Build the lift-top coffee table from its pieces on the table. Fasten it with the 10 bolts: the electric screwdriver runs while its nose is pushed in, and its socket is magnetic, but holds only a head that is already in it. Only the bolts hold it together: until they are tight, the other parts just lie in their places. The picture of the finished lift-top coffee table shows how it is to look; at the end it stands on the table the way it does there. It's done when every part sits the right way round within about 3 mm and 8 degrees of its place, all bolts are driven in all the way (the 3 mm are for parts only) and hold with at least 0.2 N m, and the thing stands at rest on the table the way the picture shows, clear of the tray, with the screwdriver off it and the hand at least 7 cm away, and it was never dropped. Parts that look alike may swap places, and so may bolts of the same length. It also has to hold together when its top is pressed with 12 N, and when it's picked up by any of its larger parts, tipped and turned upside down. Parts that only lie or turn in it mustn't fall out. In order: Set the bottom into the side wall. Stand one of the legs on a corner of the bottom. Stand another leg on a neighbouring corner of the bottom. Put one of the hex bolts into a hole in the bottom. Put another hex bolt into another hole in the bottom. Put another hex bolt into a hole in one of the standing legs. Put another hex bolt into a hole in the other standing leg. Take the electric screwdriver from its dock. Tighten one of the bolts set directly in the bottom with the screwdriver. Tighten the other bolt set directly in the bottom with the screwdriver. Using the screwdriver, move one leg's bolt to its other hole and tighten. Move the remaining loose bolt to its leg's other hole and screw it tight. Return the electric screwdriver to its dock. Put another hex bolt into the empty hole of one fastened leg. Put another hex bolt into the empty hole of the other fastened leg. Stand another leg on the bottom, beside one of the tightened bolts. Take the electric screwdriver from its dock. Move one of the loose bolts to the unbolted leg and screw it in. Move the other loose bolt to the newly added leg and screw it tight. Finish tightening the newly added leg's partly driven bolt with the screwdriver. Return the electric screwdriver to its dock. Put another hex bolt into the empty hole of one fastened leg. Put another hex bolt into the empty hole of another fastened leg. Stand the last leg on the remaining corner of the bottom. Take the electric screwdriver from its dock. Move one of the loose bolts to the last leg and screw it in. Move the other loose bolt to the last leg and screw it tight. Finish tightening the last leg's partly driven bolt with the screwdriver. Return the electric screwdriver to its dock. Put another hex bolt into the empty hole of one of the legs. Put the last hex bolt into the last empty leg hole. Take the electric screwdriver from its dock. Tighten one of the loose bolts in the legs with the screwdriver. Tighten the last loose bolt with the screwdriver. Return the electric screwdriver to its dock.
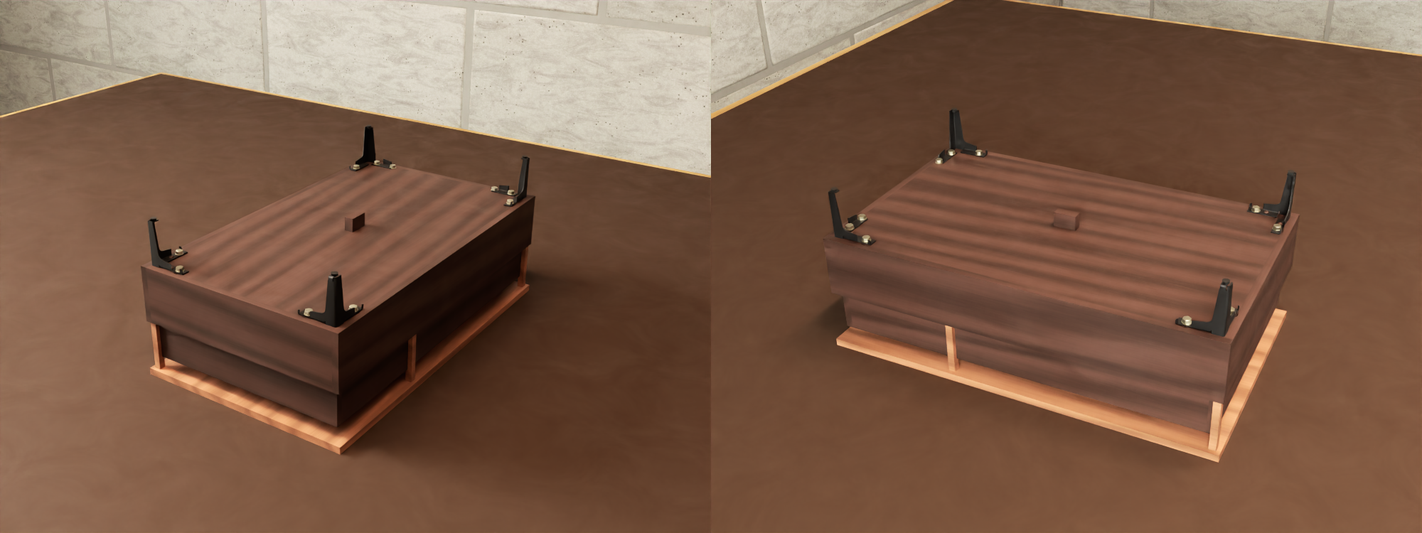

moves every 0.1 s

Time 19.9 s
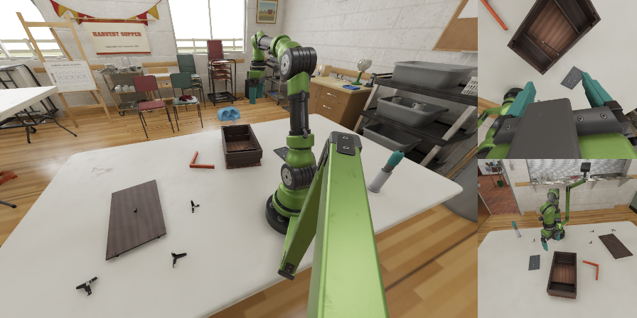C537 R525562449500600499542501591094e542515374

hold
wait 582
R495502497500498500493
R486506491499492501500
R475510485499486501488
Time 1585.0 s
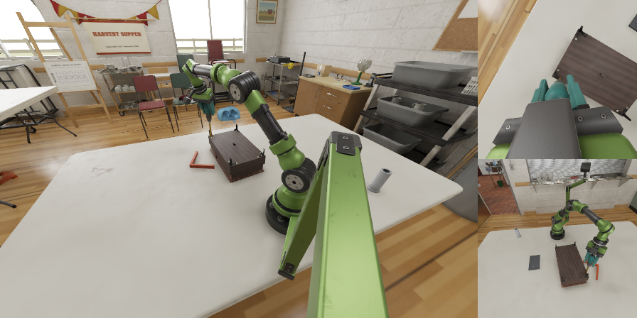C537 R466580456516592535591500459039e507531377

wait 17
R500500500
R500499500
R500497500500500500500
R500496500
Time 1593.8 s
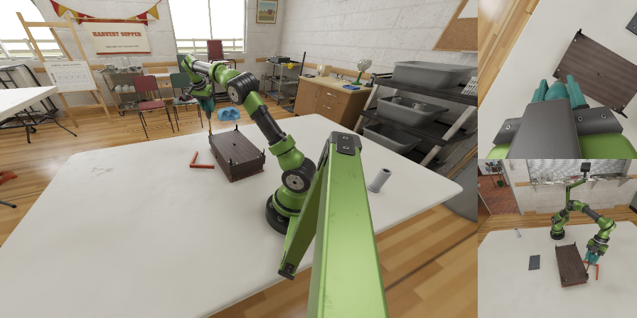C537 R466576456516592535591500459039e506531377

hold
hold
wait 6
R500498500
R501490499
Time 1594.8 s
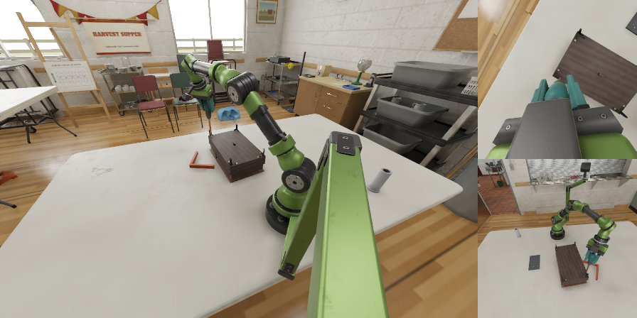C537 R466576456516592535591500459039e506531377

R502480498
R506481489499496501500
R511489477497490501500
R515496466495485502500
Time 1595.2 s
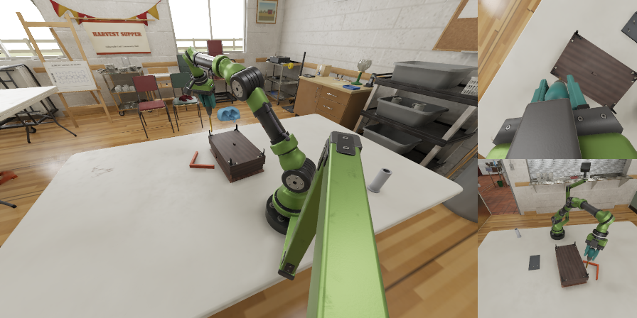C537 R468570453514593535593500463039e511526372

R518501458495482502500
R520503455496479502500
R521503455496478502500
R523503456498477502500
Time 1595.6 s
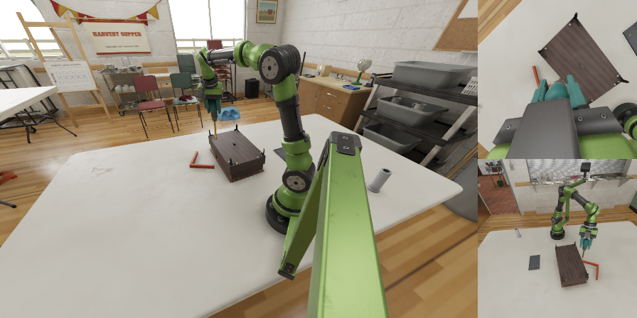C537 R477571433500595531600502495039e530513358

R522503455499476501500
R523503456500476501500
R523502457501476500500
R523501459503477500500
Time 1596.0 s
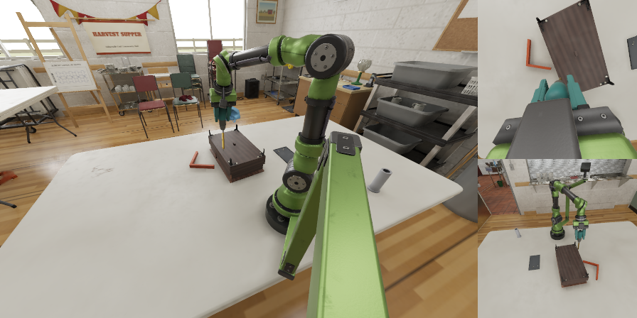C537 R486572416488595529596504526039e552509345

R523500462504478500500
R521500469504482500500
R516500475503486499500
R509500486502492499500
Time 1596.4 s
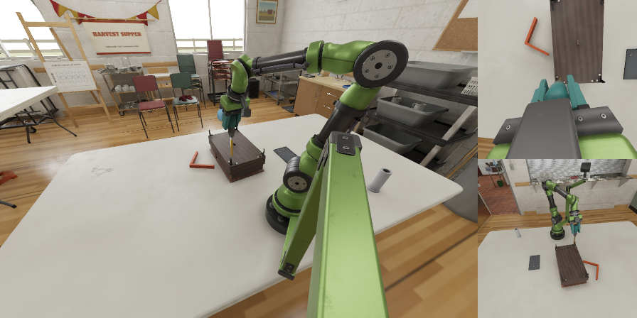C537 R496573400478593530583501556039e571512337

R504499495
hold
hold
hold
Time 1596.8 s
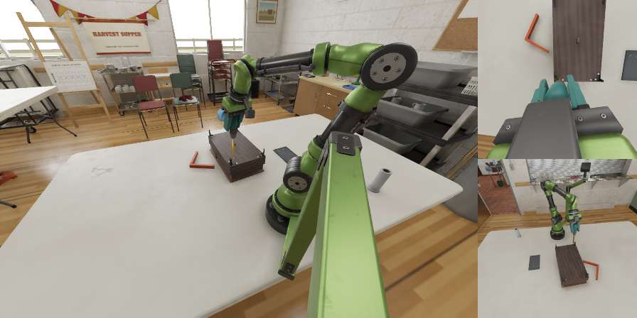C537 R497573398478593530582500558039e572512336

hold
hold
hold
hold
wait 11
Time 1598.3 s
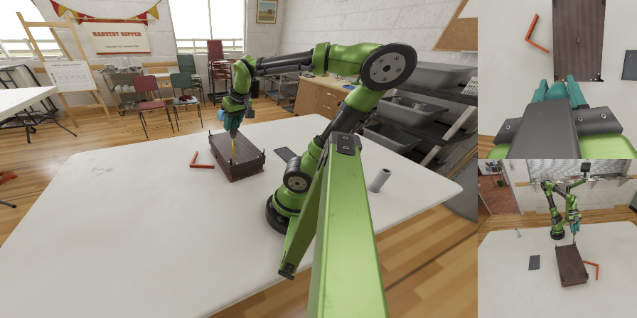C537 R497573398478593530582500558039e572512336

hold
hold
hold
hold
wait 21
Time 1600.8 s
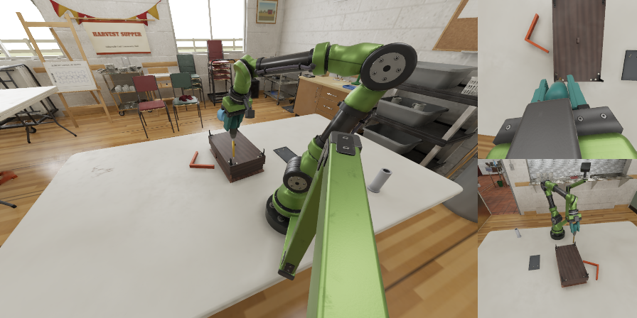C537 R497573398478593530582500558039e572512336

hold
hold
hold
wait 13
R500500499
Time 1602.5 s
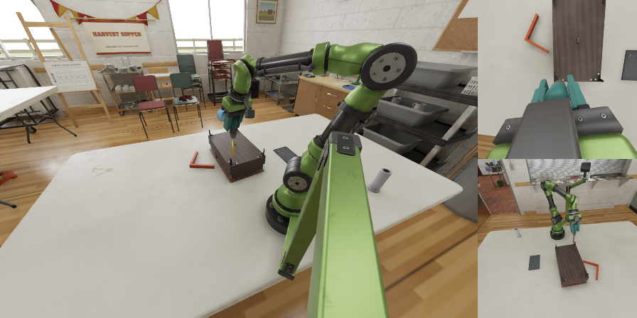C537 R497573398478593530582500558039e572512336

R499504495
R498507492
R498509492
R499509495
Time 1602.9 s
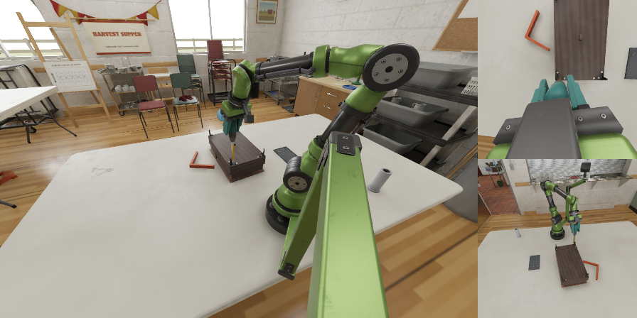C537 R496576396478593530582500558039e573513336

R499506498
hold
hold
hold
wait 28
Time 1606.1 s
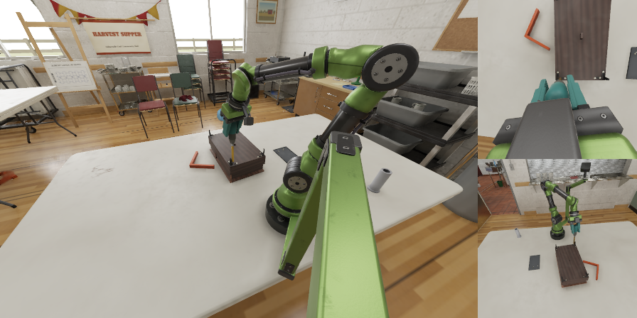C537 R496577395478593530582500558039e573512336

hold
hold
hold
hold
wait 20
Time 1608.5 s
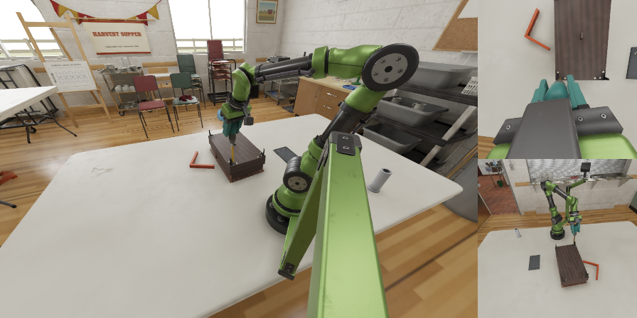C537 R496577395478593530582500558039e573512336

hold
hold
hold
hold
hold
R500500499
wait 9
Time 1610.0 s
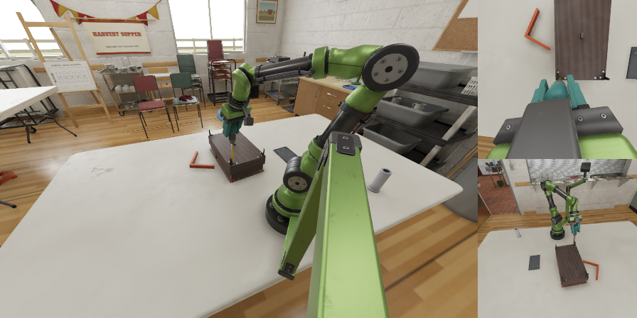C537 R496577395478593530582500558039e573512336

hold
hold
hold
hold
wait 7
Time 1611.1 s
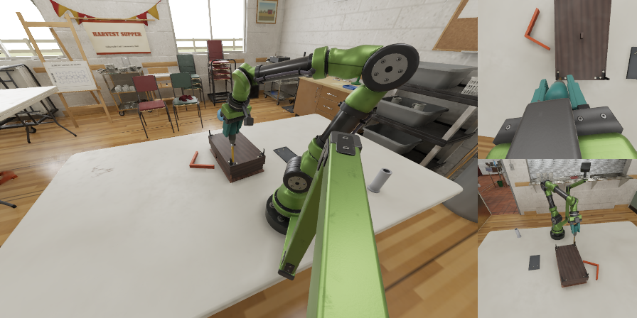C537 R496577395478593530582500558039e573512336

hold
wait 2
R500500500
R500501500
R500502500
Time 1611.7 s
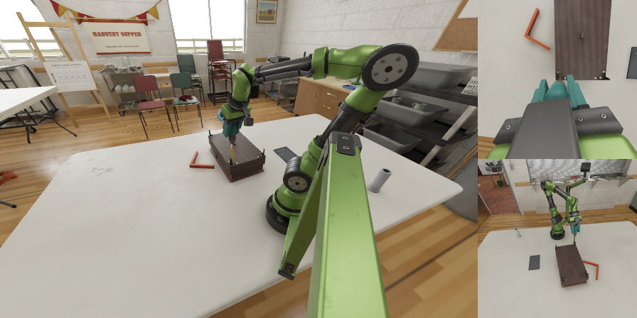C537 R496578395478593530582500558039e573512336

R500502500
R501502500
R501502500
R500502500
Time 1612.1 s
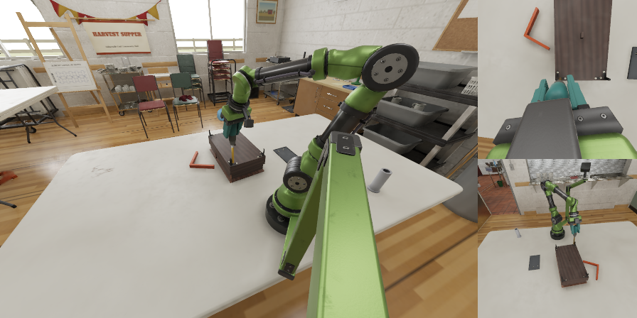C537 R496579395478593530582500558039e573512336

R500502500
hold
hold
R500500500
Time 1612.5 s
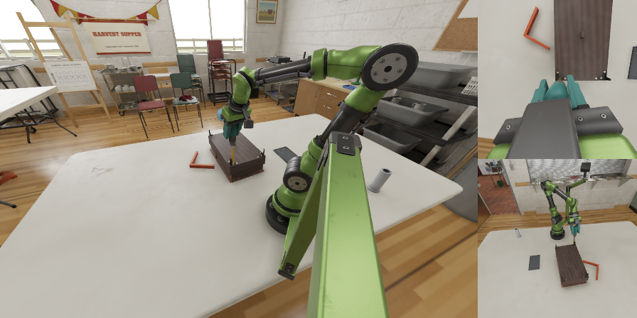C537 R496580395478593530582500558039e572512336

hold
hold
R500500500
R500501500
hold
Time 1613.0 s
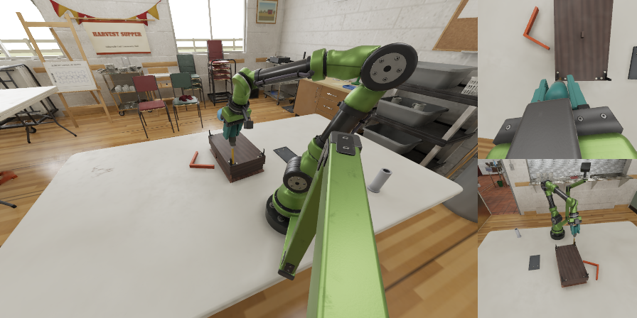C537 R496580395478593530582500558039e572512336

hold
R500500499
R500501499
R500502499
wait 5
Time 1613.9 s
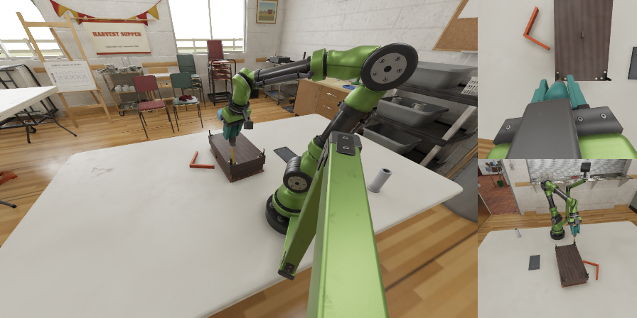C537 R496580395478593531582500558039e572512336

Re493499491
hold
hold
hold
